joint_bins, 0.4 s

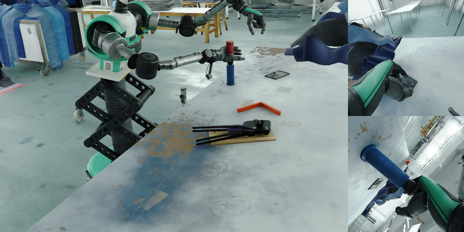R joints 80 31 -83 89 32 -6 -55, 671 62 144, 96 28 -9, -29 94 -17, 44, tips 21 12 125, 21 65 119, 4 78 122, -12 86 121, -28 93 108. L joints 81 20 -30 66 37 -79 46, 748 161 246, 14 -41 -90, -95 -30 -1, 19, tips 15 -23 124, 15 -71 126, 6 -43 74, -10 -40 66, -22 -39 60. Torso joints 178. Base. Camera 877 -1787 720, -27 86 -43, 96 26 -9

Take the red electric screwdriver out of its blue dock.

127 129 129 129 127 127 128 0 132 150 114 128 129 102 128 118 98 130 107 84 131 95 84 128 128 128 130 128 127 129 50 128 128 128 128 128 128 128 128 128 128 128 128 128 128 128 128 128 128 128
